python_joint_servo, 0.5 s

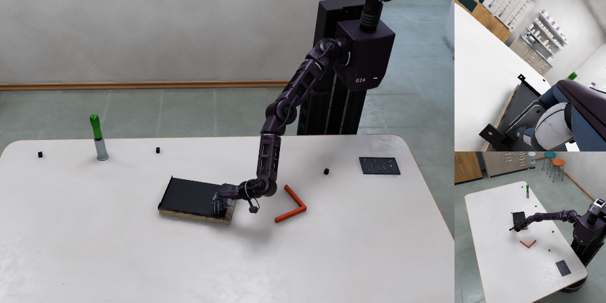R joints 66 53 -115 36 55 -74 126, 387 -654 68, -17 -37 -91, -40 -82 41, 2, tips 14 29 103, 14 49 104, 6 37 53, -9 36 47, -18 35 43. Torso joints 685. Base. Camera 1494 -907 1328, -73 19 -66, 24 97 1
arm.servo_j([1.146, 0.922, -2.011, 0.636, 0.958, -1.299, 2.192])
arm.gripper.move(0.002)
arm.move_thumb(0.014, 0.029, 0.103)
arm.move_index(0.014, 0.049, 0.104)
arm.move_middle(0.006, 0.037, 0.053)
arm.move_ring(-0.009, 0.036, 0.047)
arm.move_little(-0.018, 0.035, 0.043)
torso.move(0.685)
base.move(0.000, 0.000, 0.000)

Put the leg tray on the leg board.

arm.servo_j([1.162, 0.930, -2.017, 0.687, 0.941, -1.339, 2.215])
arm.gripper.move(0.000)
arm.move_thumb(0.014, 0.059, 0.088)
arm.move_index(0.020, 0.019, 0.085)
arm.move_middle(0.006, 0.037, 0.054)
